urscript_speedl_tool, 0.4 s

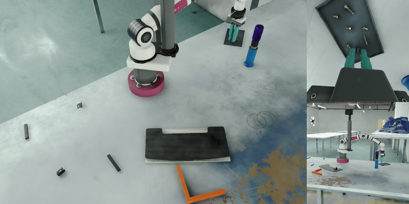R 374 833 1144, -1 100 1, 67 1 -74, 12. Camera 857, -5 76 65, 100 6 0

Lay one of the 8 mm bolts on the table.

speedl(in_tool([0.006, -0.001, 0.010, 0.00, 0.00, 0.00]), a=5)
rq_move(217)
